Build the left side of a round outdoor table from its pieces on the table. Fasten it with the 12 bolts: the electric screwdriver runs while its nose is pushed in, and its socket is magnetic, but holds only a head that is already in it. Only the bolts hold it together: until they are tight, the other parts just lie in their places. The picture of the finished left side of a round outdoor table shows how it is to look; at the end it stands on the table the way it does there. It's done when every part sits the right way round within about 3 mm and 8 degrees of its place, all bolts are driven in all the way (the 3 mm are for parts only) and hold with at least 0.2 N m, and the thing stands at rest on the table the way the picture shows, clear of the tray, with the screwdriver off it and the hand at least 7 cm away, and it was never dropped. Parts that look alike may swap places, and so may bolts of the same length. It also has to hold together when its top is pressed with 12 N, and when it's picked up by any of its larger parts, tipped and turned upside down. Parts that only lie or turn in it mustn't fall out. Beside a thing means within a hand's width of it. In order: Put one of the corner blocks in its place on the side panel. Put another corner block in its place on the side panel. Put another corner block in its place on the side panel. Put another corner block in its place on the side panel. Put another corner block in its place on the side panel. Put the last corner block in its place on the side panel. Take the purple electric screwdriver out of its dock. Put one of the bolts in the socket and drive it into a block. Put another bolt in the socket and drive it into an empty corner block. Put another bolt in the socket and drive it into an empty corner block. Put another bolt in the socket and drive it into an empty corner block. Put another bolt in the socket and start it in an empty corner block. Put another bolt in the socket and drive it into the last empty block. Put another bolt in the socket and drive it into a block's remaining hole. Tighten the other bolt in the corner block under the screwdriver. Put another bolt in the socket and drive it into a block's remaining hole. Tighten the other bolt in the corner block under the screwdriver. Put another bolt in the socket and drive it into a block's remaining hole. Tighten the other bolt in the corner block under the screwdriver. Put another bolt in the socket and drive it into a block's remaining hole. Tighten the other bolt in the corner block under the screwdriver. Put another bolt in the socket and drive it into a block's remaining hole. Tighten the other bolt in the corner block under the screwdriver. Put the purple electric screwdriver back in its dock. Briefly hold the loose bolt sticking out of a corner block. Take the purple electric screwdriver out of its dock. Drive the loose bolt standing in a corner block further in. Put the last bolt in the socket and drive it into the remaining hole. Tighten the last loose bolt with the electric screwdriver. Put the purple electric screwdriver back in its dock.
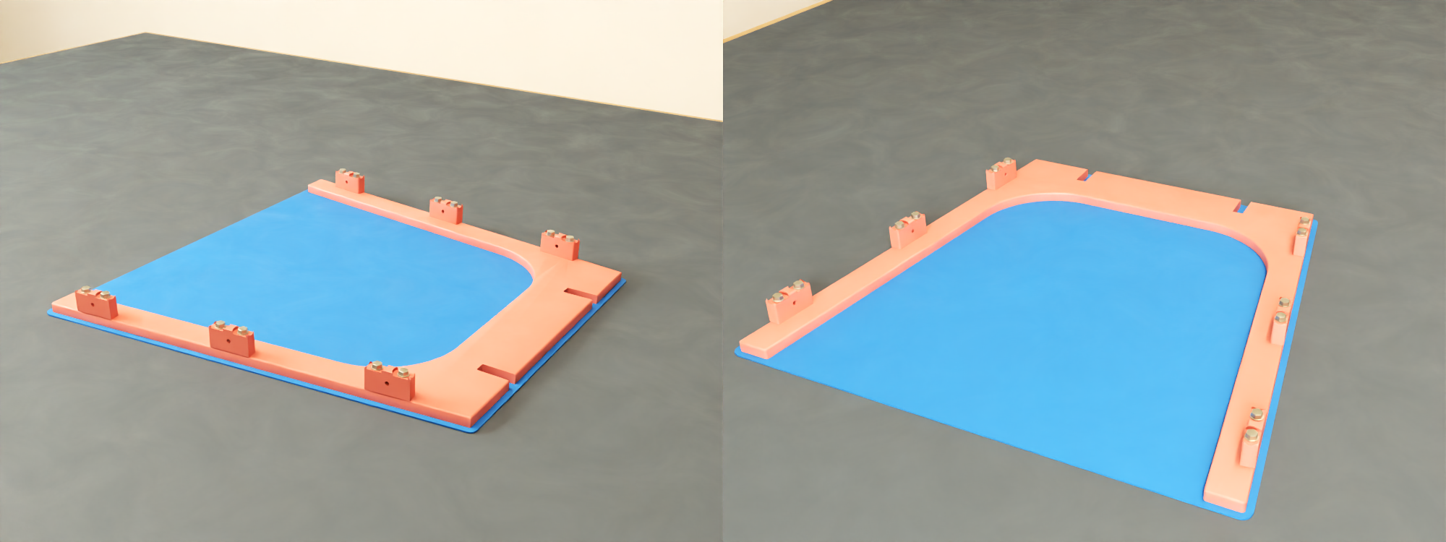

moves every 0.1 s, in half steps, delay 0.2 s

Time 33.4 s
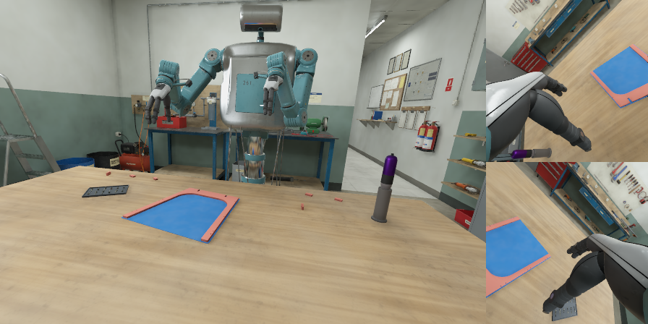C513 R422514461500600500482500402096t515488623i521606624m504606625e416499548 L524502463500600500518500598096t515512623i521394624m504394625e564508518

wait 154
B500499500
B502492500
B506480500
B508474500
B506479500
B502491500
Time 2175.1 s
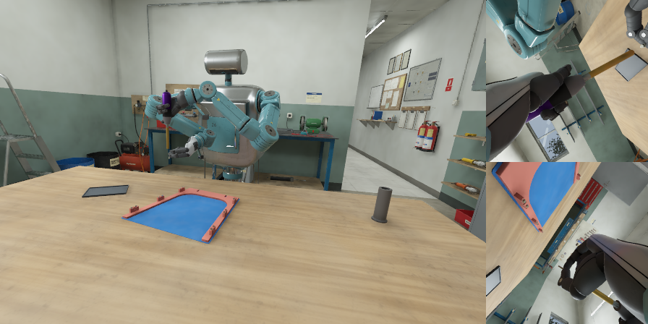C513 R425549466408519465536500407000t518540606i519552608m506545563e398503515 L417507458433536435569496428000t565404579i521468577m505472563e522527470

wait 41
L503496501502496499500
Rt499504498 L507492501502492499500
L509492500500490500500
L508496499500492500500
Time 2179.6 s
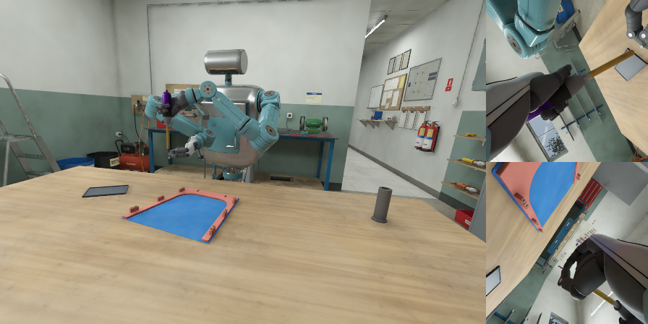C513 R425549466408519465536500407000t518540606i519552608m506545563e398503515 L417507458435537433571496430000t565404579i521468577m505472563e522527470

L506502499
L503506501
Ri501494495 L501506502502498499500
hold
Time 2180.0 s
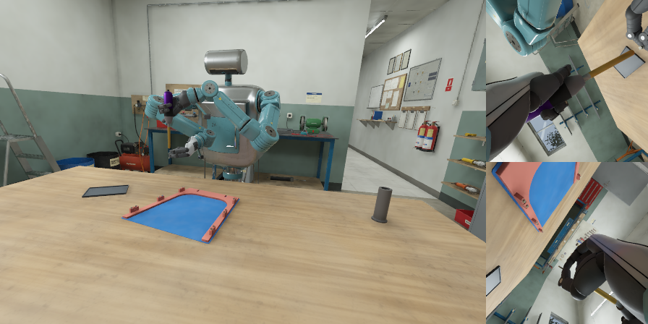C513 R425549466408519465536500407000t517540606i519552608m506545563e398503515 L419507457438536431573496432000t565404579i521468577m505472563e523528471

L500500500
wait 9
Rt500504499
hold
hold
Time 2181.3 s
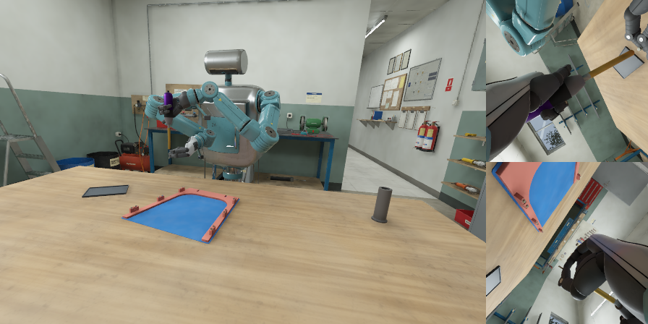C513 R425549466408519465536500407000t517540606i519552608m506545563e398503515 L419508457438536430574497433000t565404579i521468577m505472563e522529471

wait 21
Rt501504498
hold
hold
hold
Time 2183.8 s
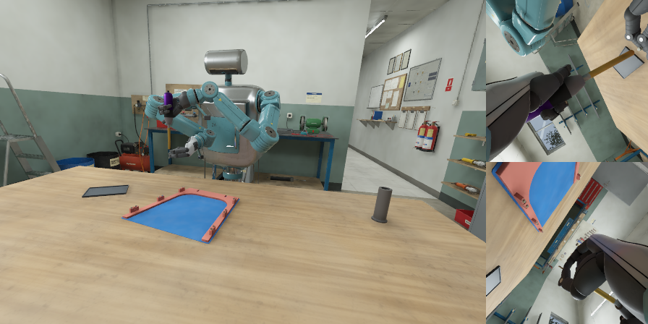C513 R425549466408519465536500407000t517540606i519552608m506545563e398503515 L419508457438536430574497433000t565404579i521468577m505472563e522529471

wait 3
L503502501
L504506500
L504508498
L502508499
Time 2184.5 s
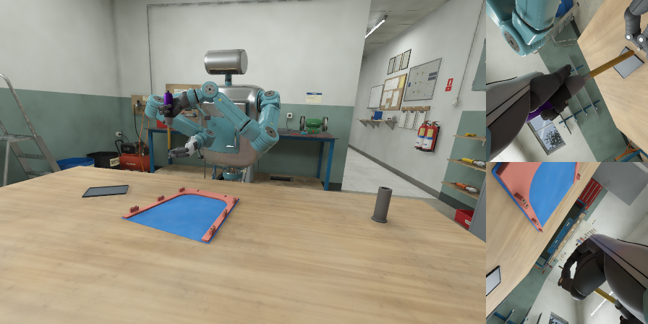C513 R425549466408519465536500407000t517540606i519552608m506545563e398503515 L419508457438536430574497433000t565404579i521468577m505472563e523529471

L500508500
L501506502
hold
L501500502
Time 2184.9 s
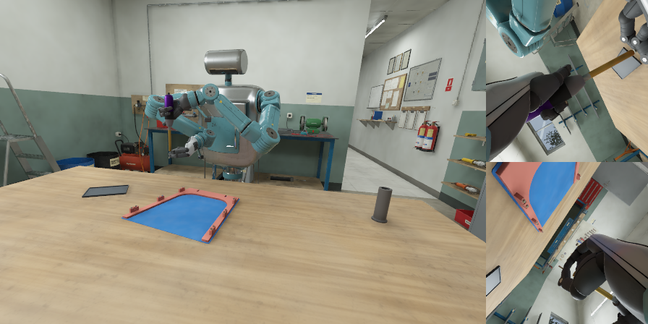C513 R425549466408519465536500407000t517540606i519552608m506545563e398503515 L419510457438537430574497433000t565404579i521468577m505472563e524530472

L500500500
hold
L498500501
L498500501
hold
L500500500
